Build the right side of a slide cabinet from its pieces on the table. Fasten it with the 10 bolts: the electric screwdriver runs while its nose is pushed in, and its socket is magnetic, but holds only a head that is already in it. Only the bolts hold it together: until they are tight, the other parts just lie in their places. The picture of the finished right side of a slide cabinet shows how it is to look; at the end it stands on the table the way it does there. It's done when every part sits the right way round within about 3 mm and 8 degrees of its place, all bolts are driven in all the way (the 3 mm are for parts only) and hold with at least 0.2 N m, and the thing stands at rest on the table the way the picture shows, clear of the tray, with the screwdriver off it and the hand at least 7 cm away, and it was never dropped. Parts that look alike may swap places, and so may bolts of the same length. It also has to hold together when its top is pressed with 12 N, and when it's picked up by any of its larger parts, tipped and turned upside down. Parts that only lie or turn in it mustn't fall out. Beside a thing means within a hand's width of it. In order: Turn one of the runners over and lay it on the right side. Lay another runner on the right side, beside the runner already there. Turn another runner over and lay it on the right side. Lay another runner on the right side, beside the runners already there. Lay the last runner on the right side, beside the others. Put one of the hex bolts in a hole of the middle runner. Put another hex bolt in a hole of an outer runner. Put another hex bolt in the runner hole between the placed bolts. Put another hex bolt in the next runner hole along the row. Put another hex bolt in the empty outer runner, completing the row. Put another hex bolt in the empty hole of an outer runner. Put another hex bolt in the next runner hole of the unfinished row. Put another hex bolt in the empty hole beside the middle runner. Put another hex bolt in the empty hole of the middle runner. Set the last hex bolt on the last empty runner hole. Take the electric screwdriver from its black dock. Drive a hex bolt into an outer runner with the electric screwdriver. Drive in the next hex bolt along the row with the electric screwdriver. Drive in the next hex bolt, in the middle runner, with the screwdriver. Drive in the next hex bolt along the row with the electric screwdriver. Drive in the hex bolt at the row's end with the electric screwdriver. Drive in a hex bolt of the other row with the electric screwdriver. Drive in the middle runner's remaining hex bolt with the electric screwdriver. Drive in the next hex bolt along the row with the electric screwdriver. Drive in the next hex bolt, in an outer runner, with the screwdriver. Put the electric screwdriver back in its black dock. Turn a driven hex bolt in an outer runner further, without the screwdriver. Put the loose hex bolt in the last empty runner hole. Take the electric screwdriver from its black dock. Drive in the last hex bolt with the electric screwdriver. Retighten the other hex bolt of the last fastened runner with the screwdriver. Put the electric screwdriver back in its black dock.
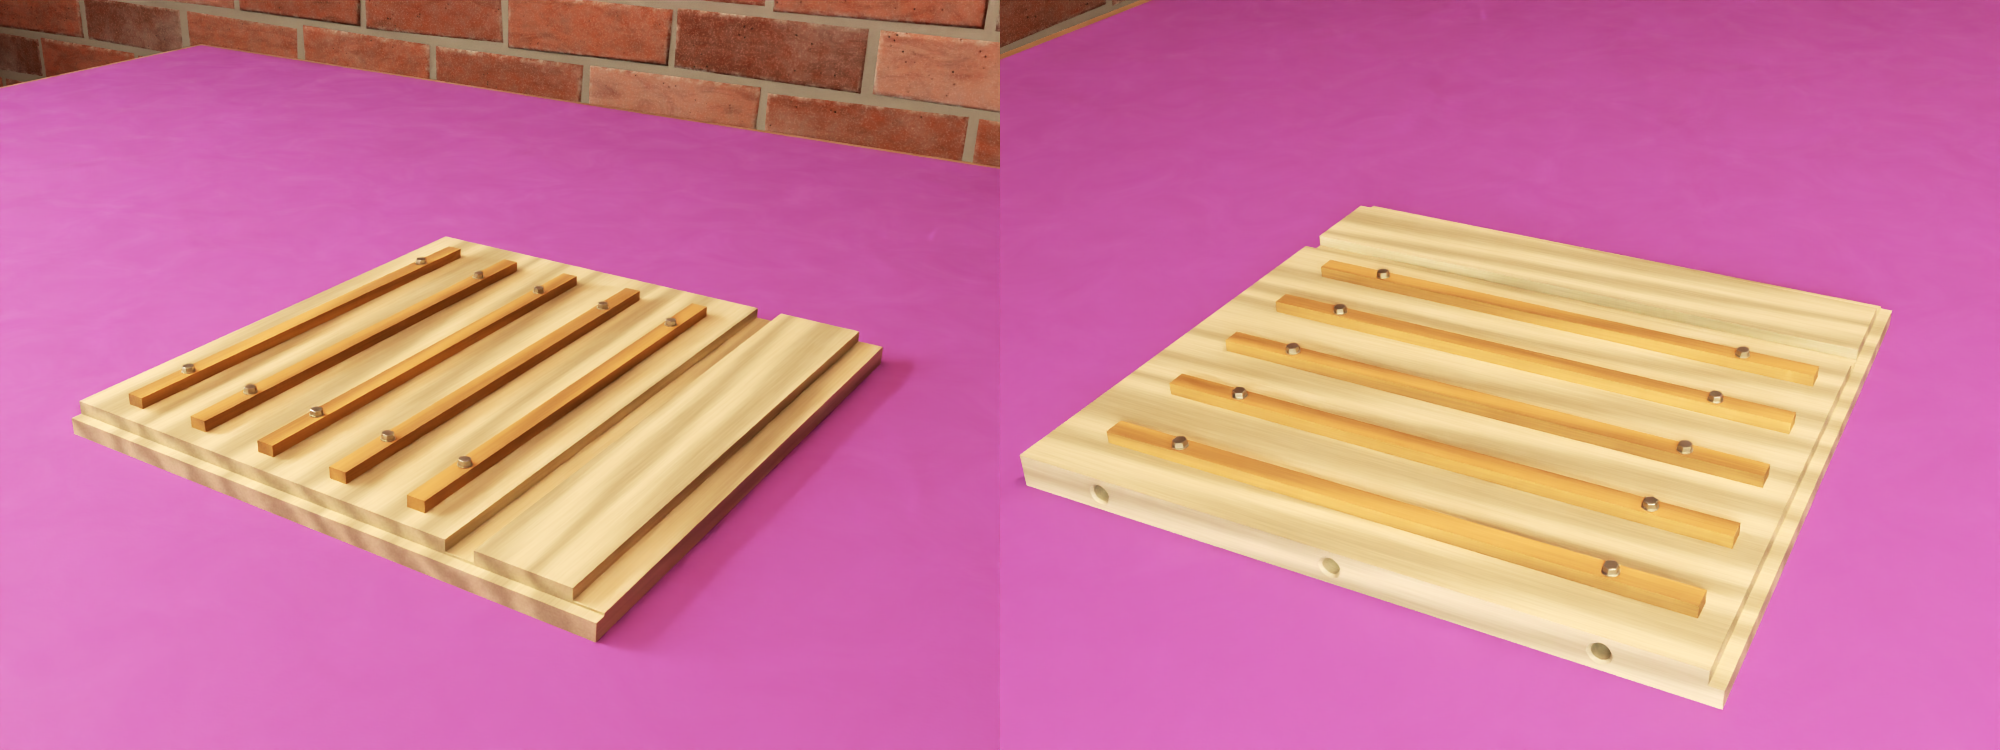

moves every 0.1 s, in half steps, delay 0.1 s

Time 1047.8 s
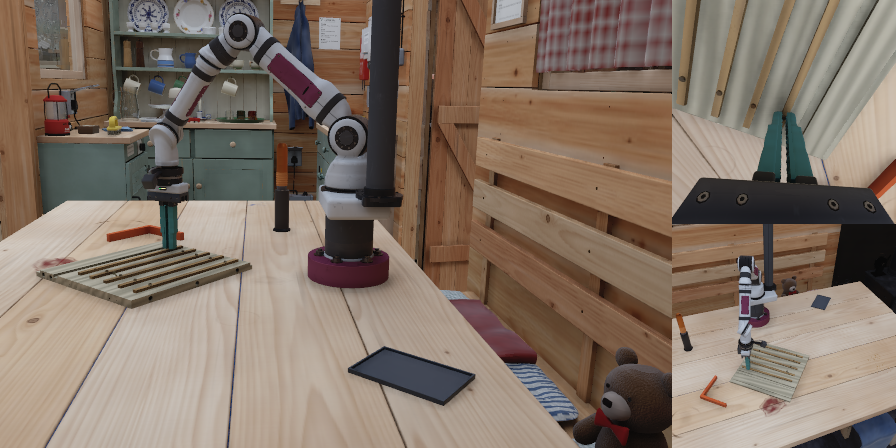C512 R408589587499600499404500529005

hold
hold
hold
hold
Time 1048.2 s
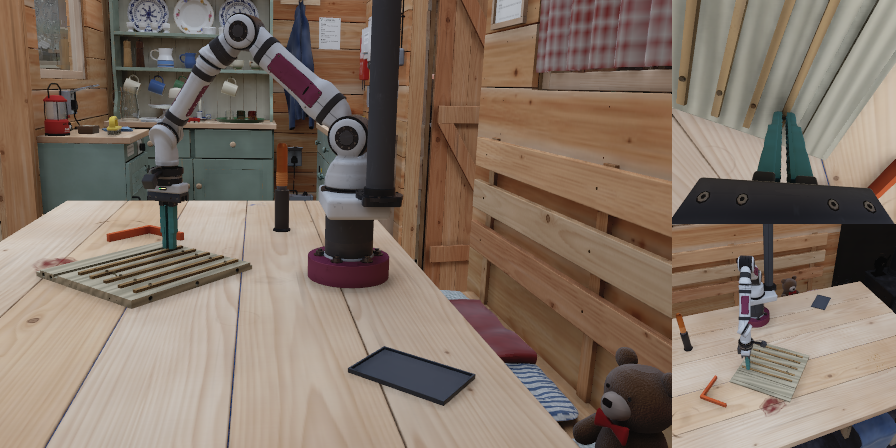C512 R408589587499600499404500528005

hold
hold
hold
hold
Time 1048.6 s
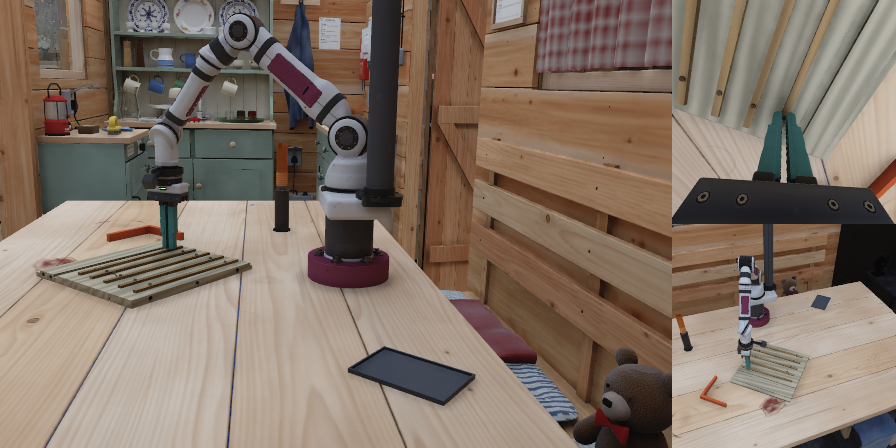C512 R408589587499600499404500529005

hold
hold
hold
R501514502500498500500
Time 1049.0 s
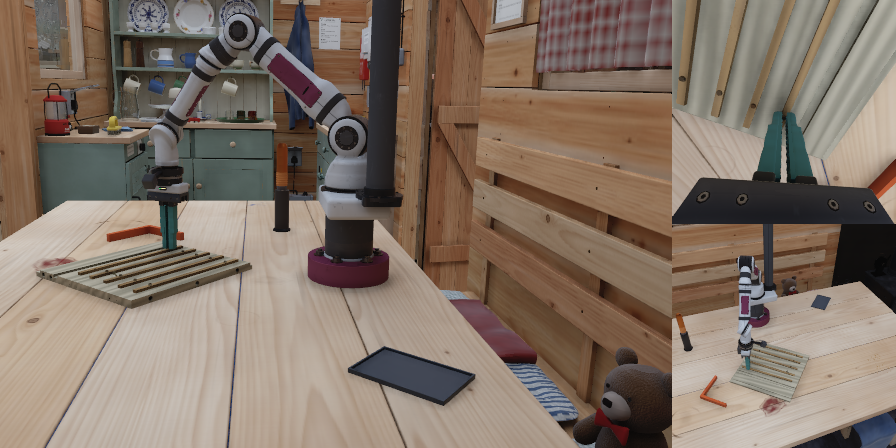C512 R408589587499600499404500529005

hold
hold
hold
hold
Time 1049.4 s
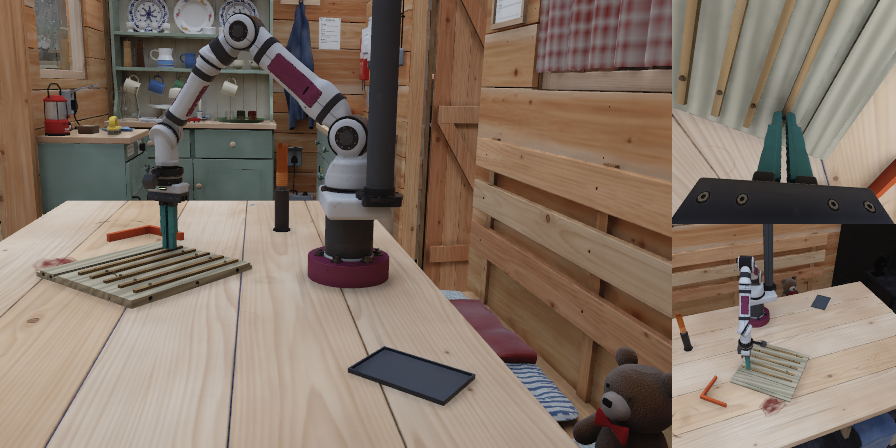C512 R408589587499600499404500528005

hold
hold
R501516502
hold
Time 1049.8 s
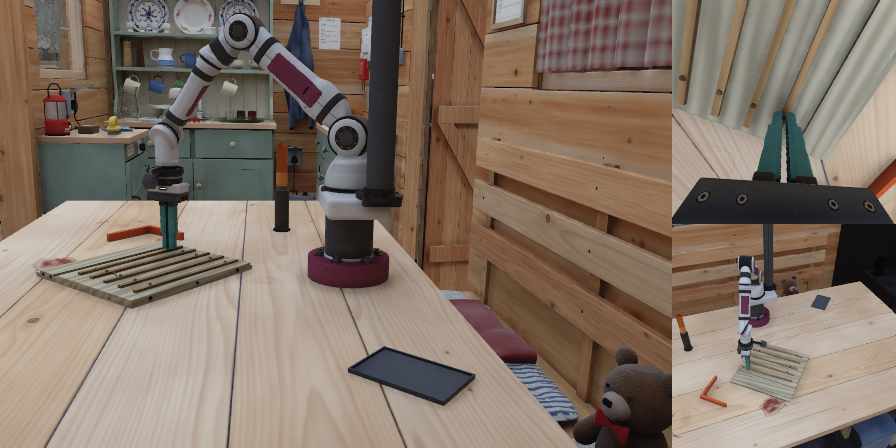C512 R408589587499600499404500528005

hold
R501516502502498499500
hold
hold
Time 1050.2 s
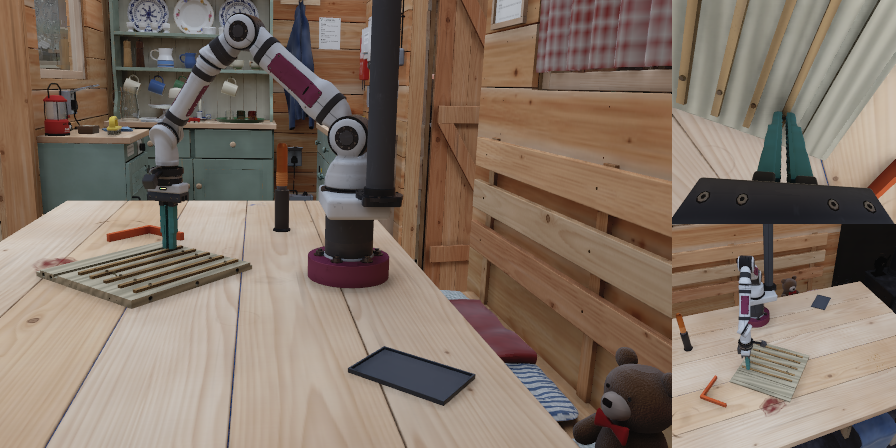C512 R408589587499600499404500528005

hold
hold
hold
hold
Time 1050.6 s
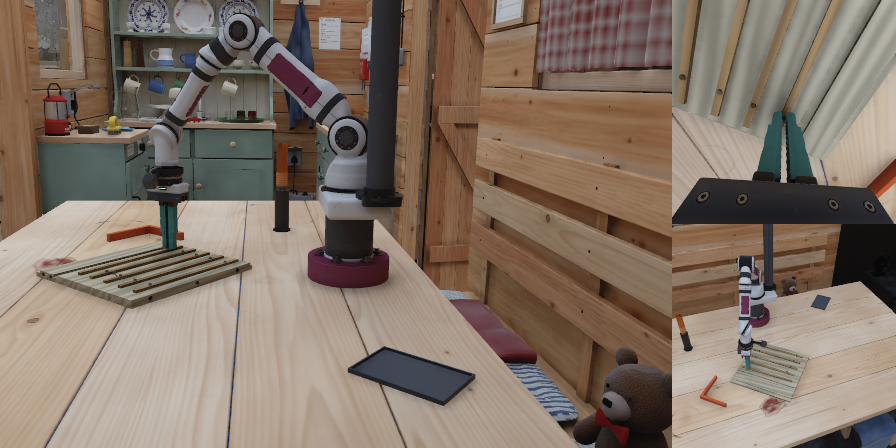C512 R408589587499600499404500527005

hold
hold
hold
hold
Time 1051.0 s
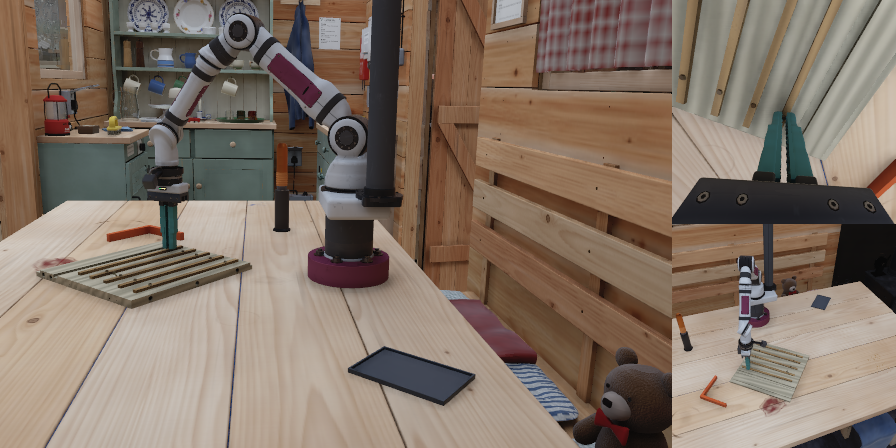C512 R408589587500600499404500527005

hold
hold
R500516500
R501516497500498500500
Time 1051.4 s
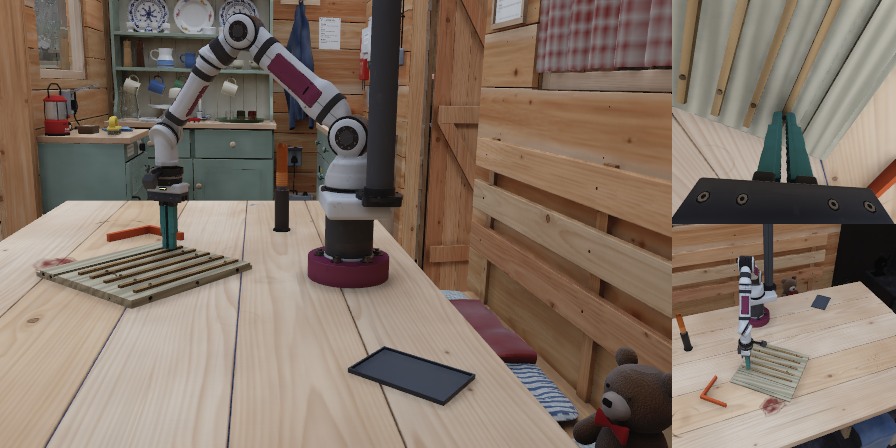C512 R408589587500600499404500527005

hold
R500514496500496500500
hold
hold
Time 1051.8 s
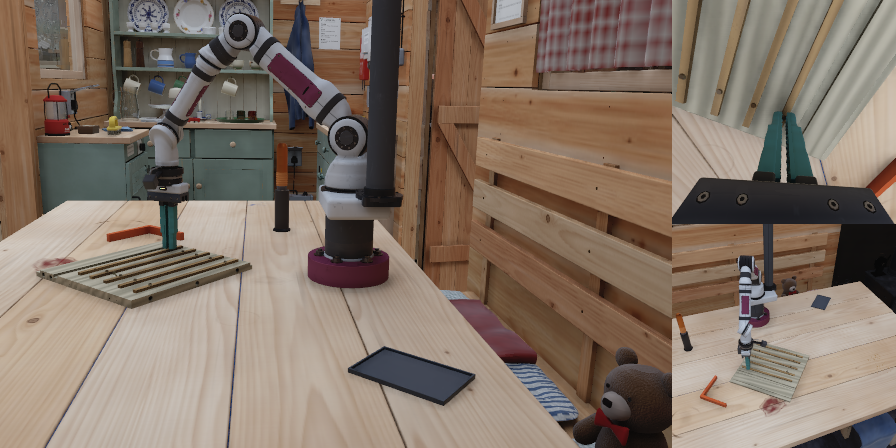C512 R408589587499600499403499526005

hold
R501516497
hold
hold
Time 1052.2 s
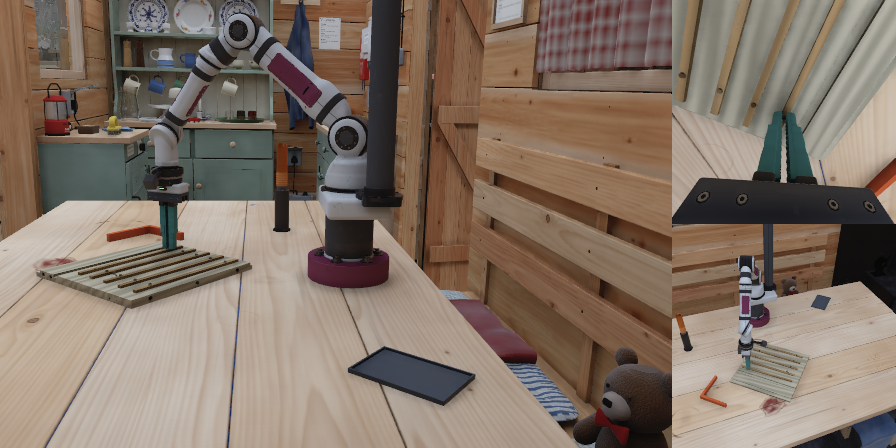C512 R408589587499600500403499525005

hold
R499516498
R499516498499498498500
hold
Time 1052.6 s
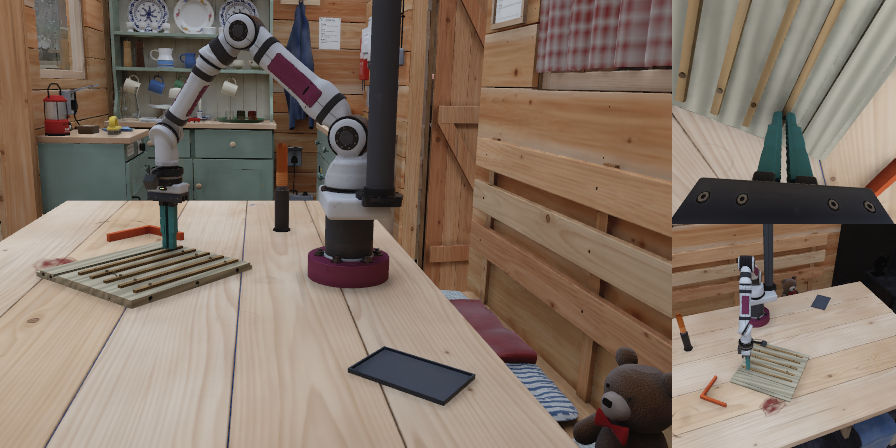C512 R408589587499600499403500525005

hold
hold
hold
hold
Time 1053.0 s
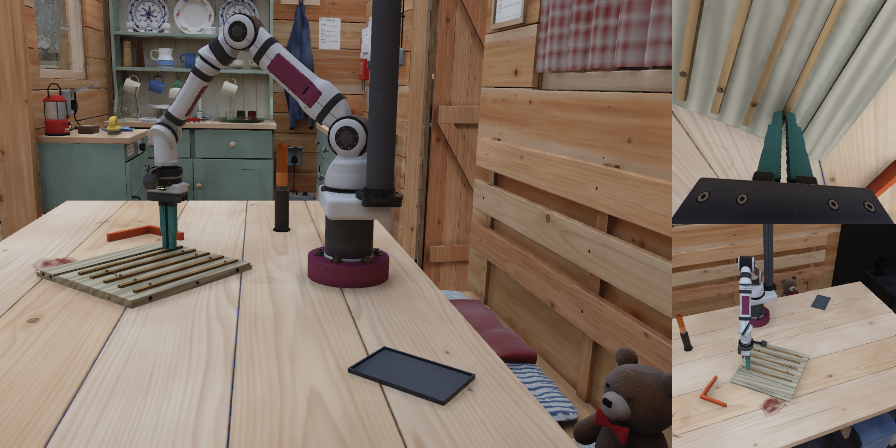C512 R408589587500600499403500524005

hold
hold
hold
hold
